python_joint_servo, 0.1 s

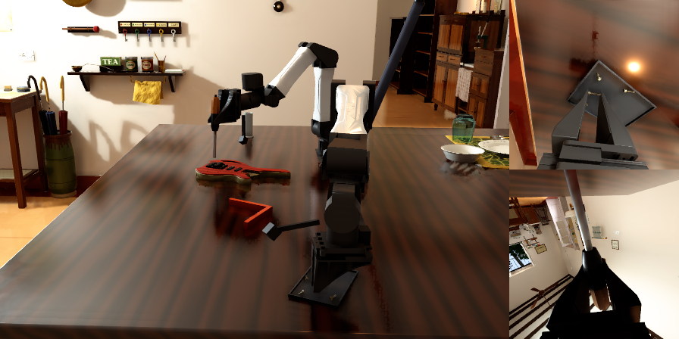R joints 25 1 135 -43 69 -2, 460 -49 936, 69 72 -5, -72 69 -2, 27. L joints -80 41 70 69 90 103, 178 740 786, 0 0 -100, 5 -100 0, 20. Camera 263 1599 1262, 4 -96 -28, -100 -4 1
right.servo_j([0.434, 0.020, 2.360, -0.753, 1.203, -0.044])
right.gripper.move(0.027)
left.servo_j([-1.401, 0.721, 1.221, 1.201, 1.574, 1.792])
left.gripper.move(0.020)

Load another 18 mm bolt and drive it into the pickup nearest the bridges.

right.gripper.move(0.017)
left.servo_j([-1.402, 0.708, 1.197, 1.225, 1.574, 1.634])
